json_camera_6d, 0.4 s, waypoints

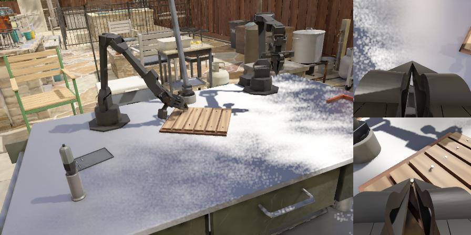R 49 -48 1408, 66 39 65, 60 25 -76, 6. L 496 -222 1336, 7 94 33, -100 4 9, 0. Camera 574, -8 -91 -41
{"right": {"position": [0.049, -0.048, 1.408], "rotation": [0.456, -0.887, 0.075, 0.602, 0.246, -0.760], "gripper": 0.006}, "left": {"position": [0.496, -0.222, 1.336], "rotation": [-0.070, 0.334, -0.940, -0.995, 0.041, 0.089], "gripper": 0.000}}

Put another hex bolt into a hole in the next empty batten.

{"right": {"position": [0.050, -0.048, 1.408], "rotation": [0.453, -0.889, 0.073, 0.601, 0.244, -0.761], "gripper": 0.021}, "left": {"position": [0.496, -0.222, 1.336], "rotation": [-0.072, 0.336, -0.939, -0.995, 0.040, 0.091], "gripper": 0.000}}
